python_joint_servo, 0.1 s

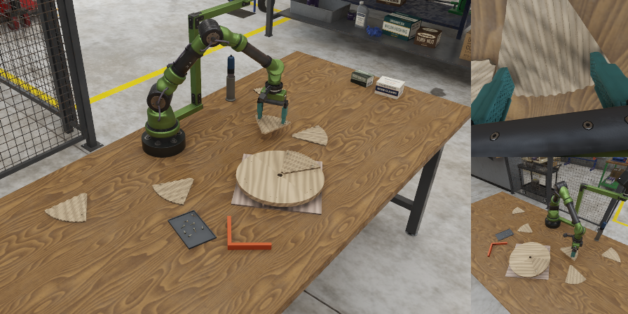R joints -39 33 21 99 -30 60 -61, 253 360 73, -1 1 -100, -94 -34 1, 89. Camera 1272 -1065 1079, -53 63 -57, 76 65 2
arm.servo_j([-0.675, 0.571, 0.370, 1.720, -0.528, 1.045, -1.062])
arm.gripper.move(0.089)

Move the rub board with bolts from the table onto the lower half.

arm.servo_j([-0.627, 0.585, 0.320, 1.665, -0.515, 1.088, -1.025])
arm.gripper.move(0.094)
